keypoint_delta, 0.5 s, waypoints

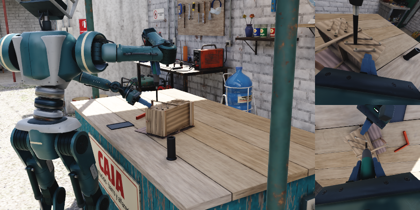R -15 255 1782, 14 99 9, -57 1 82, 32. L -61 431 1747, 86 47 -19, -22 1 -98, 0. Base. Camera 599, -1 24 97, 100 3 0

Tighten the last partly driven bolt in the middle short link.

R496512499482500522518500470 L500501501500500498500500498 B500500500
